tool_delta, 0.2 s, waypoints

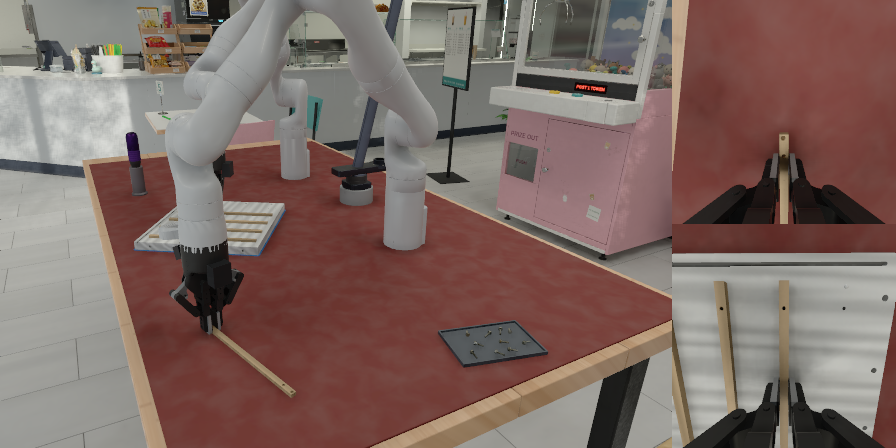R -321 443 1270, 0 100 -1, 10 1 99, 8. L -212 464 744, 0 100 0, 74 1 68, 8. Camera 489, 0 36 93, 100 0 0

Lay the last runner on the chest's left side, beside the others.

R500500502501500500516 L500500497500500500492
